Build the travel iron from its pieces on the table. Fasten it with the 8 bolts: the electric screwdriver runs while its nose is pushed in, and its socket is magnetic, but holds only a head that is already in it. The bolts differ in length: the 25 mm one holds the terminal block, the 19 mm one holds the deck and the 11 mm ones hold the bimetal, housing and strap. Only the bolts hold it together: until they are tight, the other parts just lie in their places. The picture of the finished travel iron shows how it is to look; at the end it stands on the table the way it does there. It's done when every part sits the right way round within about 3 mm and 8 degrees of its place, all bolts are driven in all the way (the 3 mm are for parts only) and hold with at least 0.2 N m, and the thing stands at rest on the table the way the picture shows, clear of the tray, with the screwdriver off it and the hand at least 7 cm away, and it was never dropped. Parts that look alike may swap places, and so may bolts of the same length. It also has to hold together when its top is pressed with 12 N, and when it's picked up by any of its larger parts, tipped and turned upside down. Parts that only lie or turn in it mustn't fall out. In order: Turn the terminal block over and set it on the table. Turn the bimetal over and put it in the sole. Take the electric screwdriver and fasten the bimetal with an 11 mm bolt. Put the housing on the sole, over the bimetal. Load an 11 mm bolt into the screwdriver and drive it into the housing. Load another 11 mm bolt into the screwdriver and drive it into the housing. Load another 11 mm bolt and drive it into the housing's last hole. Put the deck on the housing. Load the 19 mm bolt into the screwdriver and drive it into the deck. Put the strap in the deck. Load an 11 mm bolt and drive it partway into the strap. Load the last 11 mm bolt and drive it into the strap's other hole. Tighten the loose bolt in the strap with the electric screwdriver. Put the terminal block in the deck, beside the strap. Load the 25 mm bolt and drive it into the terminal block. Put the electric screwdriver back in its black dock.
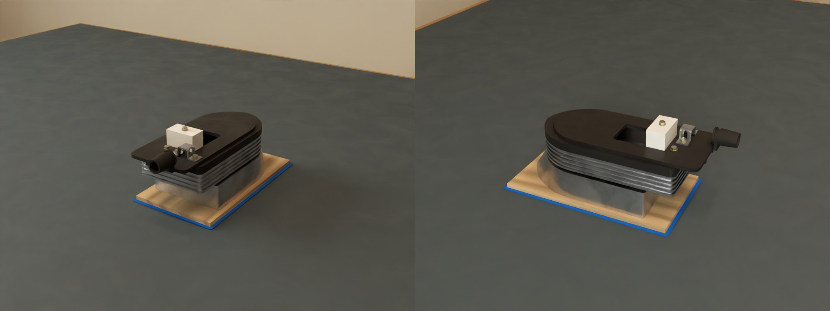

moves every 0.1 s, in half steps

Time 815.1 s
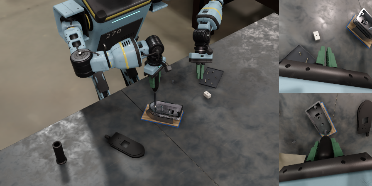C544 R502800582500600500443500418035e427754569 L562832626496585447402487486007e590755721

L562522536556476498500
L557520534555476501500
L549520532551476503500
L536522523541482502500
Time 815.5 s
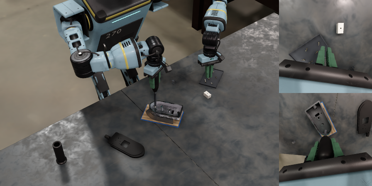C544 R502800582500600500443500418035e427754569 L575836634501599485407496464007e589751711

L525524517529488502500
L514524510516492502500
L505520503
L502512500
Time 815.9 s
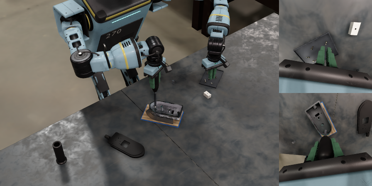C544 R502800582500600500443500418035e427754569 L578841636500600499409500458007e588753705

L500504500500500500500e499496496
Re500496500
hold
hold
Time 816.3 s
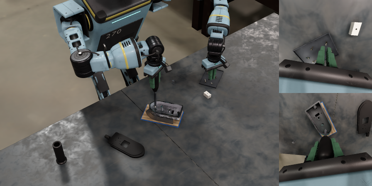C544 R502800582500600500443500418035e427754569 L578842636500600499409500458007e588752705

hold
hold
hold
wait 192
L500502500
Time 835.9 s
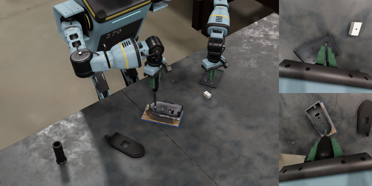C544 R502800582500600500443500418035e427754569 L578842636500600499409500458007e588752705

R500500500 L500506500500498500500
R500502500 L500510500500496500500
R500502500 L500510500
R500502500 L500510500500498500500
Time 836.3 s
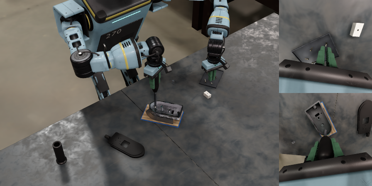C544 R502801582500600500443500418035e427754569 L578844636500600499410500456007e588753704

R500502500 L500512500500496500500
R500502500 L500512500
R500502500 L500510500500498500500
R500502500 L500510500500498500500
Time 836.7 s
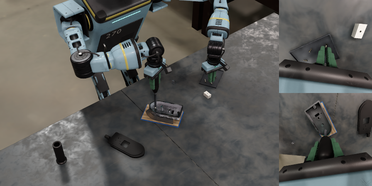C544 R502802582500600500443500418035e427755569 L578847636500600499411500454007e588754703

R500502500 L500512500
R500504502 L498512502
R500506502 L498510502
R500506500 L500506500
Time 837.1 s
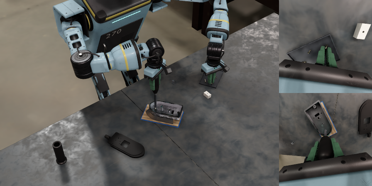C544 R502803582500600500443500418035e427755569 L578849636500600500411500454007e588755703

R498506500 L500504500500500500503
R498508500 L500502500500500500503
R500508500
R500512500 L500502500500500500497
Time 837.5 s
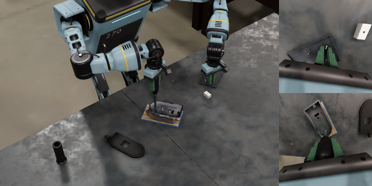C544 R502805582500600499443500418035e426756569 L578849636500600499411500454008e588756703

R500514500
hold
R500510500 L500502498
L501502496
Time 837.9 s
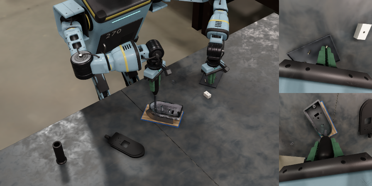C544 R502805582500600499443500418035e426757569 L578849636500600500411500454004e588756702

L503502494
hold
L503502495500500500495
hold
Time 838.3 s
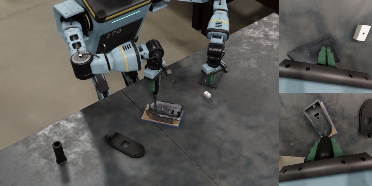C544 R502805582500600499443500418035e426757569 L579849636500600500411500454002e588756702

R500510500
hold
hold
hold
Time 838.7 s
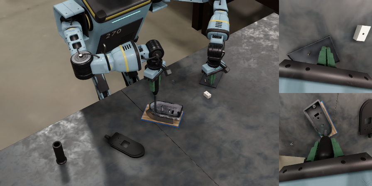C544 R502805582500600499443500418035e426757569 L579849635500600500411500454001e588756702

hold
hold
hold
R500510500
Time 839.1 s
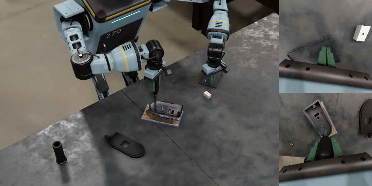C544 R502806582500600499443500418035e426757569 L579849635500600500411500454001e588756702

hold
hold
L500500498
L500498498
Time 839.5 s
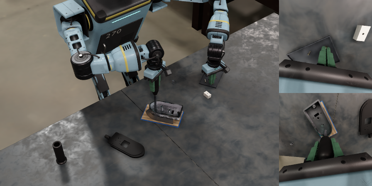C544 R502806582500600499443500418035e426757569 L579849635500600500411500454001e588756702

L500496498
R500510500 L502492500
L502490500
L500490500
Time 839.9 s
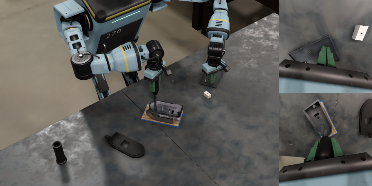C544 R502806582500600499443500418035e426757569 L579847635500600500411500454001e588755702

L500490498
L502488498
L502488500
R500510500 L500490500
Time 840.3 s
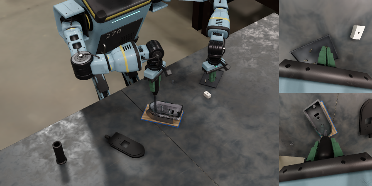C544 R502806582500600499443500418035e426757569 L579845635500600500411500454001e588754703

L500492500
L500490500
L500490500
L500490500
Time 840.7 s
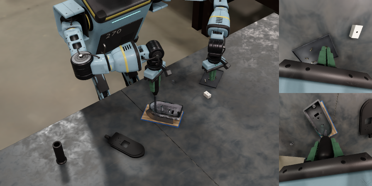C544 R502806582500600499443500418035e426757569 L579843635500600500411500454001e588753704

R500510500 L500490498
L500492498
L500494500
hold
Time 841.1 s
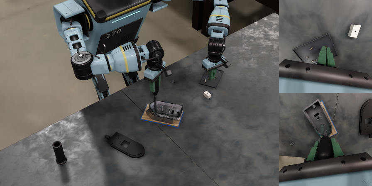C544 R502806582500600499443500418035e426757569 L579841635500600500411500454001e588752704

hold
R500510500
hold
hold
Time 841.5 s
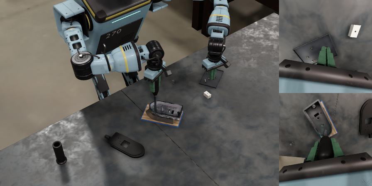C544 R502806582500600499443500418035e426757569 L579841635500600500411500454001e588752704

hold
hold
hold
hold
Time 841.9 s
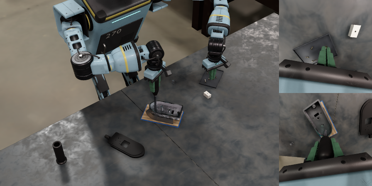C544 R502806582500600499443500418035e426757569 L579841635500600500411500454001e588752704

hold
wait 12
Re541708547 Le467788565
hold
hold
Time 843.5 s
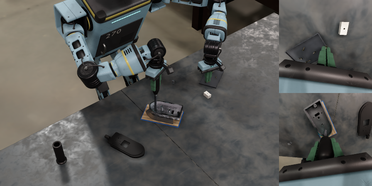C544 R503806583498600497446496416035e432773572 L572841630498600499408498462001e588764704

hold
L556498541
hold
hold
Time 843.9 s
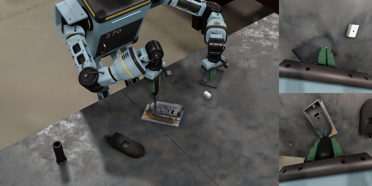C544 R502806582500600499443500418035e432783575 L579841635499600499411499454001e584788712

hold
hold
hold
hold
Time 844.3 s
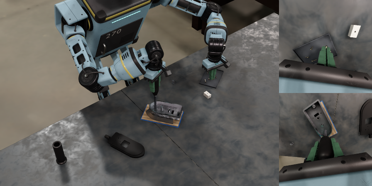C544 R502806582500600500443500418035e432783575 L579841635500600500411500454001e584788712

hold
hold
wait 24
R500508500 L500500500498500500500
R500506500 L495498497494502497500
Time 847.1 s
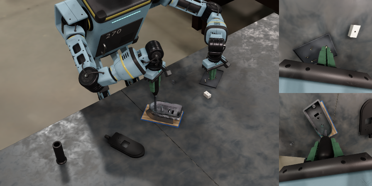C544 R502806582500600500443500418035e432783575 L579841635500600499411499454001e584788713

R500500500e495488495 L491496491487504494500
R500490500e492474489 L480492485476510489500
R500480500e494462487 L471488478466514485500
R503460504e498446486 L460482471455516484500
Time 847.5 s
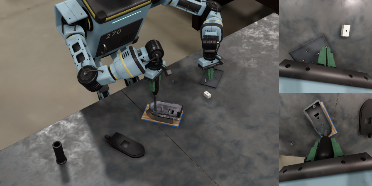C544 R502804582500600500443500418035e431778573 L575839632508598482408500460001e584789718

R505440509e502430488 L451478468448518487500
R510434517e509422493 L445476465444520492500
R519432524e516420500 L438474464445522496500
R527434535e525420507 L435470465445524499500
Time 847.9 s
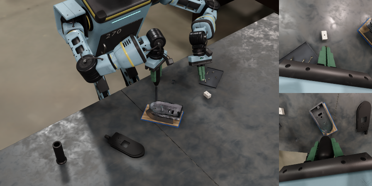C544 R505791586500600500443500418035e433761571 L562834624509582443403494476001e583791728

R530440544e530422514 L433470465446524503500
R533446548e531426520 L431470467448526507500
R535452548e532426524 L431468469451530509500
R532468544e530442524 L429470471455534510500
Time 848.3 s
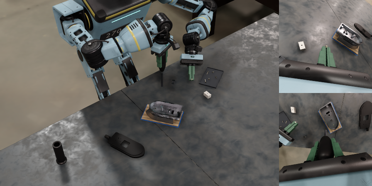C544 R512779596500600500443500418035e440744575 L547826617492554416401485500001e580795735

R530478538e525456523 L429468471457536510500
R522490529e517468518 L427468472459540508500
R513502520 L426474474463542507500
R505504509 L434480477468540504500
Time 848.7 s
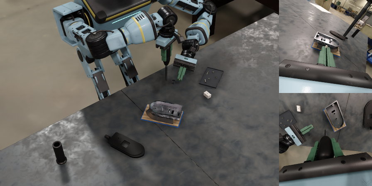C544 R516777603500600500443500418035e445738579 L531820611463525411407484534001e580797731

R502494502 L444480477474538500500
L451490479477536497500
L452496476481538497500
L457502478485536494500e505460419
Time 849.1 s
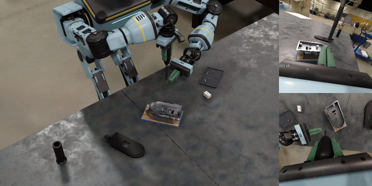C544 R517777603500600500443500418035e445738579 L519817606439510422421494561001e585786714

L470504484489524493500
L483504490495514497500
hold
L498500498500502500500
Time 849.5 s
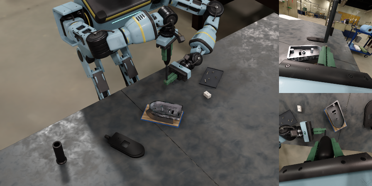C544 R517777603500600500443500418035e445738579 L515817603429508430429500571001e585783706

hold
hold
hold
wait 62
R496502503
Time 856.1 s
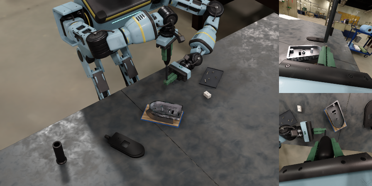C544 R517777603500600500443500418035e445738579 L515818603429508430430500571001e585783706

R494506503
R492508503
R492510503
R496510503 L500498500
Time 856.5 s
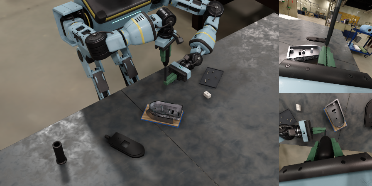C544 R515779603500600500443500418035e444739578 L515818603429508430430500571001e585783706

R500510502
R500510500
R500510500
R500512500
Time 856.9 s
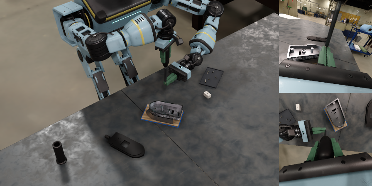C544 R515781604500600500443500418035e444740578 L515818603429509430429499571001e585783706

R500512500
hold
hold
R500502500
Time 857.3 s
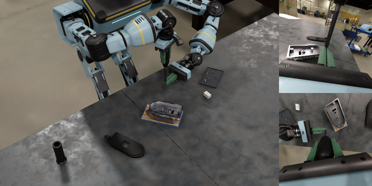C544 R515781604500600500443500418035e444740578 L515818603429509430430499571001e585783705

R500498500
R500496500
R500498500
hold
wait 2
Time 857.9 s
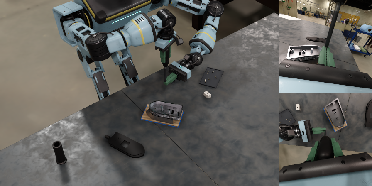C544 R515781603500600500443500418035e444740578 L515817603429508430430500571001e585783705

hold
Re520576497
Le500498500
Re504526499
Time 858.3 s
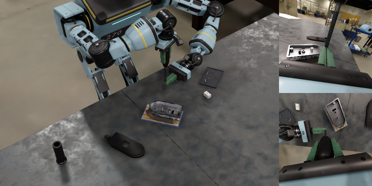C544 R516780603501600499443500418035e446749578 L515817603429508430429500571001e585783706

hold
R498510502
hold
hold
hold
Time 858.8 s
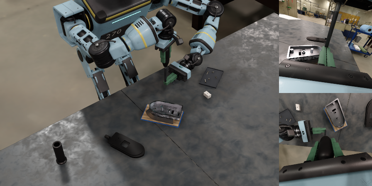C544 R515781604500600500443500418035e447749578 L515818603429508430430500571001e585782705

hold
hold
hold
hold
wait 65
